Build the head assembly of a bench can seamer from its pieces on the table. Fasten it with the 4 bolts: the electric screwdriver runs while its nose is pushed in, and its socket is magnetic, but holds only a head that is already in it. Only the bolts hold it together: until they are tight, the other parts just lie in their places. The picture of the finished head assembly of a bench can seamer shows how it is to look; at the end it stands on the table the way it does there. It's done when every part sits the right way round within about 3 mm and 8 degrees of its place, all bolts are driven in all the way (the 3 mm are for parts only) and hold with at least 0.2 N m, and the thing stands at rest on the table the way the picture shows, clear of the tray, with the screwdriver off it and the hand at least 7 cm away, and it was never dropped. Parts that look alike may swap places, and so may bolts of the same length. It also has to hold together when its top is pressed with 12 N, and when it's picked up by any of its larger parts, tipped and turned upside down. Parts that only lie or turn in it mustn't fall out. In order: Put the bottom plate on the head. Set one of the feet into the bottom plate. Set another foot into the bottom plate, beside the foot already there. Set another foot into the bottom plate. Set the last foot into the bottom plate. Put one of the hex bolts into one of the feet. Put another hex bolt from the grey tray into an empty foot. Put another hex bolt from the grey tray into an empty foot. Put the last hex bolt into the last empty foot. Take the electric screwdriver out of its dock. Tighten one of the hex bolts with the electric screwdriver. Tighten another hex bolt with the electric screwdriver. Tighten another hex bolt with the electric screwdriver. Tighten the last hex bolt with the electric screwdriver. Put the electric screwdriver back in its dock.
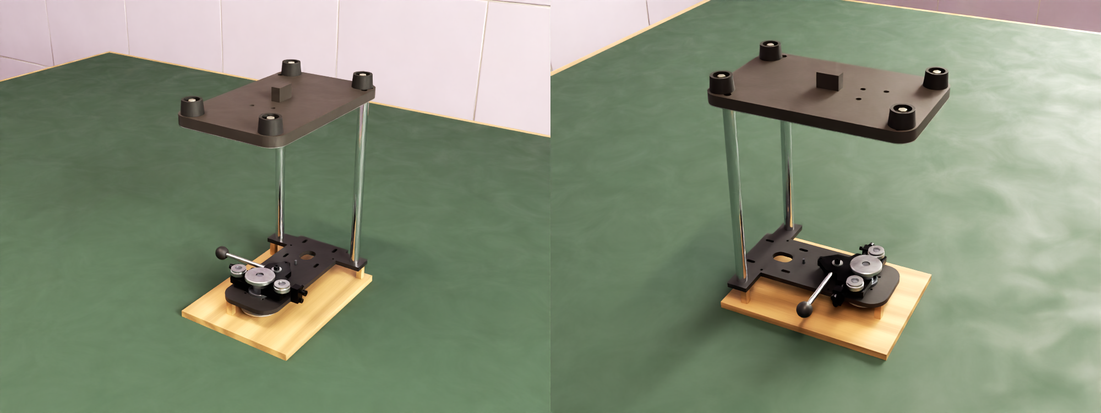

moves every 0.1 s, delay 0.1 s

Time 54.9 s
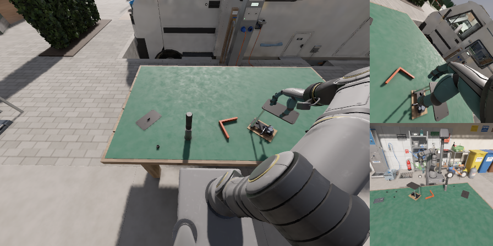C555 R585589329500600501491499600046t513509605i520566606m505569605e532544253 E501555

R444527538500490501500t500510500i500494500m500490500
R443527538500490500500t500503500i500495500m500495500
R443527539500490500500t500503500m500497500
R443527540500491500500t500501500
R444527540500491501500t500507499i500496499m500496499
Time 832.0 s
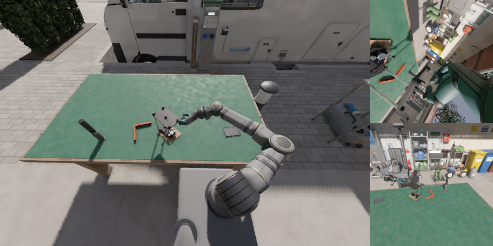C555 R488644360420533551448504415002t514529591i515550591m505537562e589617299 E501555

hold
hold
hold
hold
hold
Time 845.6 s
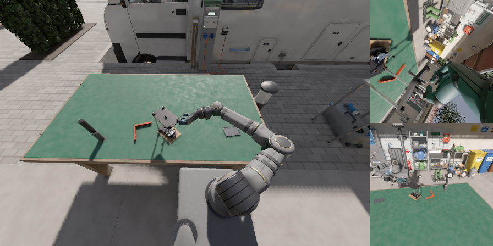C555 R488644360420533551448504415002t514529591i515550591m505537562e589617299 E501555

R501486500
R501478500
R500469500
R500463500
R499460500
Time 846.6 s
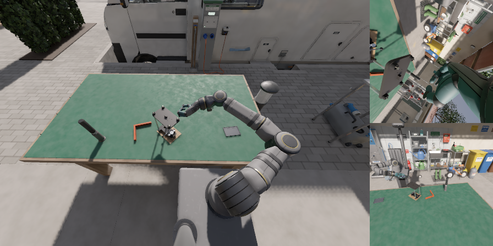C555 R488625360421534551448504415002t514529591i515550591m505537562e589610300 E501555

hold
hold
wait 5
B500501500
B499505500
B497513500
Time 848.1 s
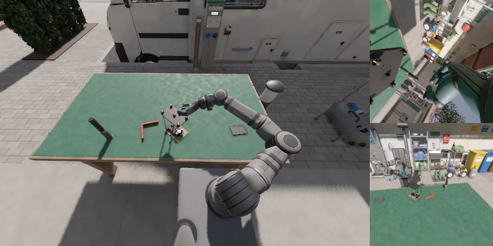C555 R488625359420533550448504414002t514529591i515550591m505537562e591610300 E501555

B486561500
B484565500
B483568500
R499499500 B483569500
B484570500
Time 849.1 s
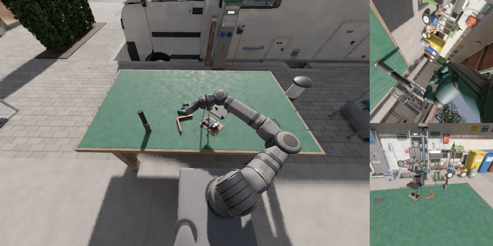C555 R490623359419533549449504414002t514529591i515550591m505537562e595608302 E501555

B489544500
B491536500
B493527500
B496518500
B498508500
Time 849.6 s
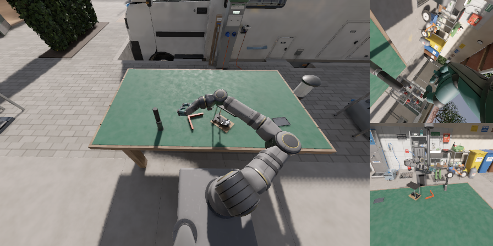C555 R491622361420533550448504415002t514529591i515550591m505537562e593608301 E501555

hold
hold
hold
hold
hold
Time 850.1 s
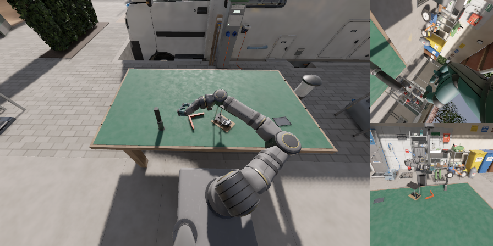C555 R491622361420533550448504415002t514529591i515550591m505537562e592608301 E501555

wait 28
Rt500500501i500501502m500500501
Rt501495506i499508509m499500507
Rt500484513i499521514m498510528
Rt501470513i499532511m497534540
Rt499469508i502530504m498546535
Rt499475501i504516500m500541517
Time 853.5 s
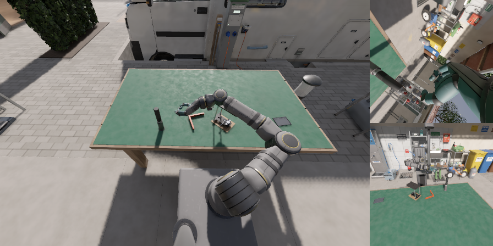C555 R491622361420533550448504415030t515515602i514570605m504544588e592608301 E501555

Rt498487498i504508498m501526503
Rt499494498m501513499
Rm500507500
hold
Ri500502499
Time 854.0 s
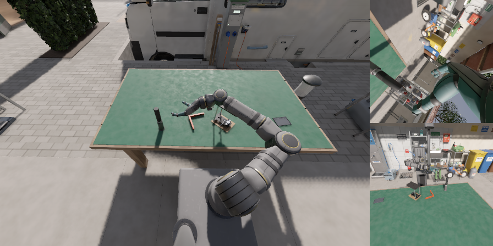C555 R491622361420533550448504415080t513490603i518587605m504589605e592608301 E501555

hold
hold
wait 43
R500498500
R500495500
R497490497500502500500
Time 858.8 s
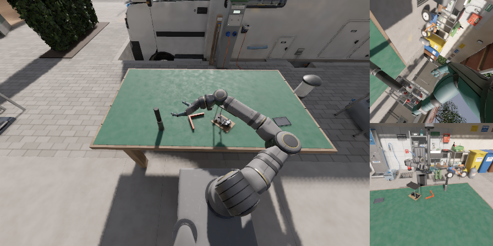C555 R491622361420533550448504415080t513490603i518588605m503590605e592608301 E501555

R492486493501504501500
R483482486501508502500
R474479479502513503500
R467483474503517503500
R462491472504520504500
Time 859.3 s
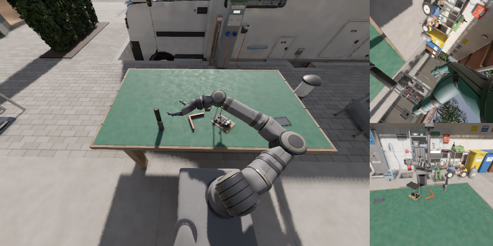C555 R486616357425531558440504420080t513490603i518588605m503590605e593604299 E501555

R461507476504522505500
R462523483504523505500
R464537491505523505500
R466547498505523504500
R468552504506524504500e452482543
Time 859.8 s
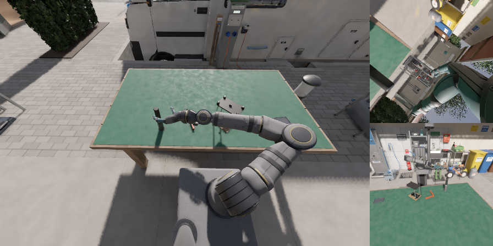C555 R471622351444524579419504441080t513490603i518588605m503590605e591592299 E501555

R470554509506524503500
R474556516506525502500e442516550
R478557522506525501500
R480558526506525500500e443545541
R481558528506524500500
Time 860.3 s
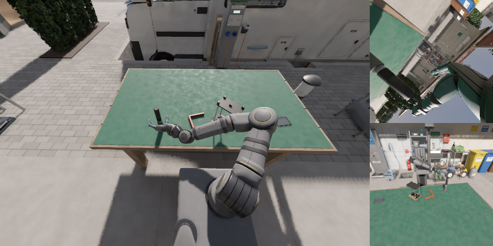C555 R461642357471516594405504470080t513490603i518588605m503590605e571592317 E501555

R482556527505523499500
R484552525505521499500
R487542520504517499500e459542509
R491532515503512499500
R495520509502508499500
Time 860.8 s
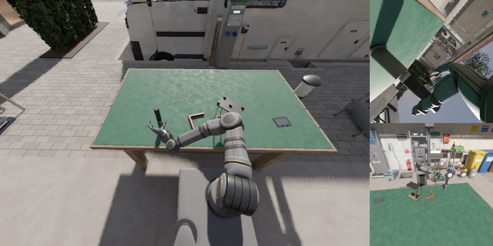C555 R456661367498509600400505498080t513490603i518588605m503590605e551610327 E501555

R498511505
hold
hold
hold
hold
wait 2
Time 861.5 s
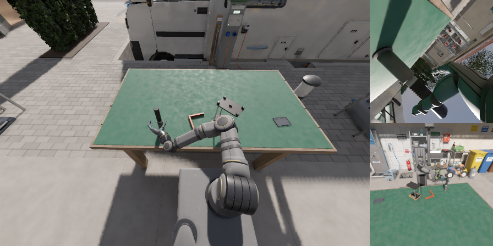C555 R455665368503507600400506503080t513490603i518588605m503590605e546616327 E501555

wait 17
R500500502
R500499505
R500499510
R501498517
R501498524
R501499531e501499500
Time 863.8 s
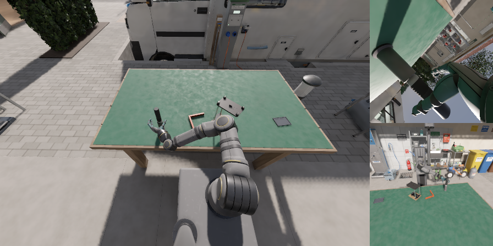C555 R455665372503507600400506503080t513490603i518588605m503590605e546615327 E501555

R501500534
R501500535
R501500533
R501499529
R501500524
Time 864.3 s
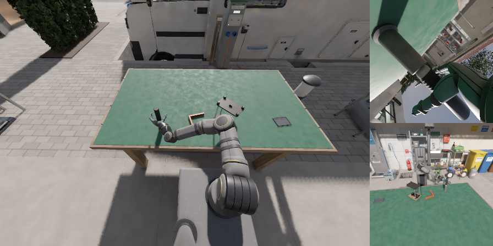C555 R455665385503507600400506503080t513490603i518588605m503590605e545615327 E501555

R501500518e499503500
R500499513
R500499508
R500498505
R501499503
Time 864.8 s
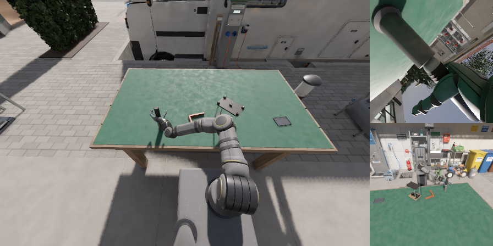C555 R455664391503507600400506503080t513490603i518588605m503590605e544615327 E501555

hold
hold
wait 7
Rt502505502i500487502m500495500
Rt508524503i500459494m500473496
Rt513546497i499446470m501447473
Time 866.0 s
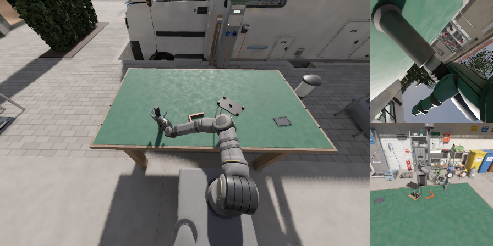C555 R455664391503507600400506503080t513490603i518585605m503589605e544615327 E501555

Rt512553488i500461447m501450455
Rt509544481i500487456m501471454
Rt505526484i500502477
Rt504517486i500503489m500499489
R499500500500500501500t501511491i500503488m500500489
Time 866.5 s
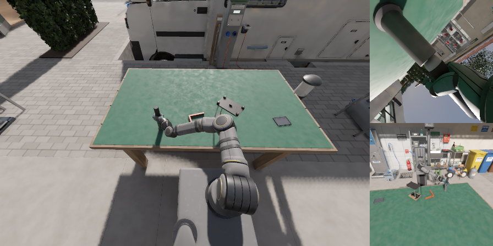C555 R455664391503508600400506502000t528545593i517532566m504533566e544614327 E501555

Rt500510492i501505485m500501488
Rt500509493m500501487
Ri501507486m500502486
Rt501509494i501507484m500502485
R498499500t500510494i501508483m500503484
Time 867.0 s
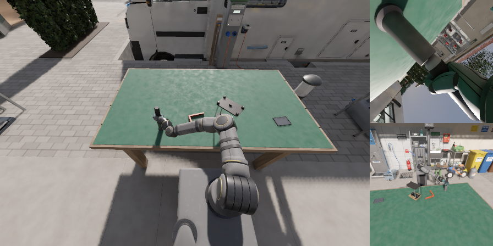C555 R455664391502508600400506501000t528549587i517532565m504532565e544614327 E501555

R498497500t500510494i501509484m500504483
R498494500t500510494i501508482m500504482
R498489501t500511494m500505482
R498482501i501508483m500505481
R498475501t500512493i501508482
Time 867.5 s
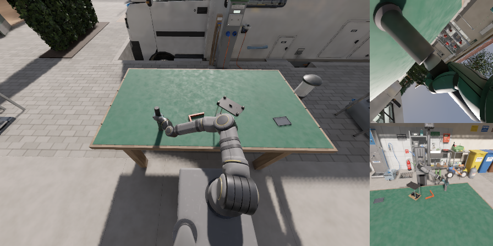C555 R455663391502508600400506501000t528551587i517532564m504531564e545613327 E501555

R499469501e504484500
R500464500t500513493i501508481m500505481
R501461500t500513492m501505480
R500459500
R500460500t499514491e506477497
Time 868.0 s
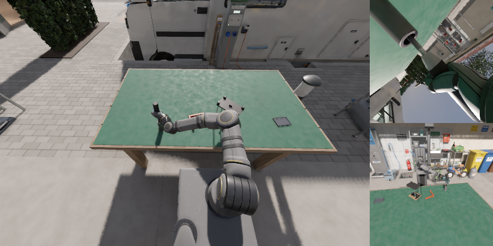C555 R455652391502508600400506502000t529551588i517531564m505531563e546607327 E501555

R499463501i501508480m500505479
R500470500
R500477500
R500486500
R501492500i501509480m501506479
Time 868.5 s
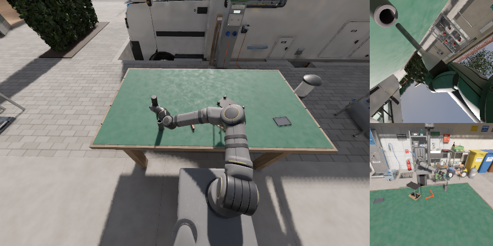C555 R456639392502508600400506502000t529552588i517530563m504530563e550598327 E501555

hold
Rm501506478
Ri501509480
hold
Rm501506478
hold
R501499500499500500500i501509479
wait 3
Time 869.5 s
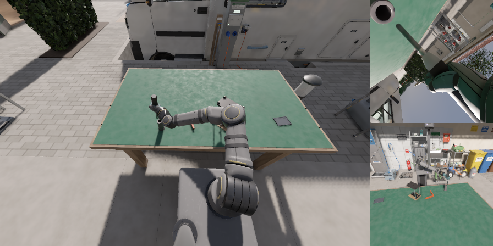C555 R457638392502508600400505502000t530551588i516529562m505529562e550597326 E501555

hold
hold
hold
hold
Rt498513490
hold
Rt498513491m500506478
hold
hold
hold
Rt498512493
hold
Rm501506478
hold
Rt498512492
hold
hold
Rt498512493
hold
hold
hold
Rt499512492
hold
hold
Rm502506478
hold
hold
hold
Rt498512493
hold
Rm501506478
hold
hold
hold
Rm500506478
Rt499512493
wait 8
Rm501507478
hold
R502498500t498513492
R505497500
